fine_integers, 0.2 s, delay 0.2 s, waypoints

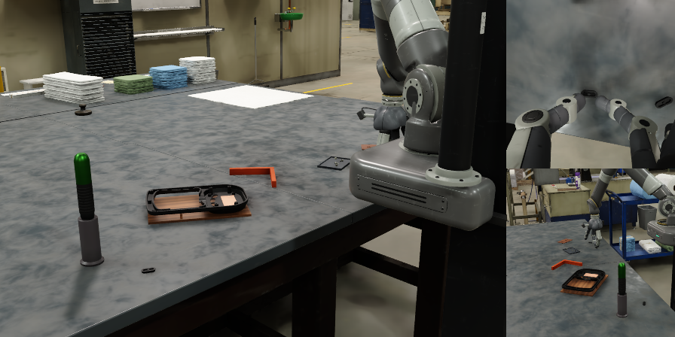R 409 -367 35, -1 4 -100, 17 -99 -4, 13, tips 0 -20 176, 30 124 157, 0 17 178, -30 124 157. Base. Camera -512 1049 542, 69 -66 -30, -69 -72 -1
40893,-36700,3466,-30913,-2610,78,1348,0,-1973,17595,3034,12443,15686,0,1705,17756,-3034,12443,15686,0,0,0

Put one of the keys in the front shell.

41176,-36694,2466,-30931,-2550,44,1350,0,-2020,17530,3034,12503,15686,0,1743,17769,-3034,12503,15686,0,0,0
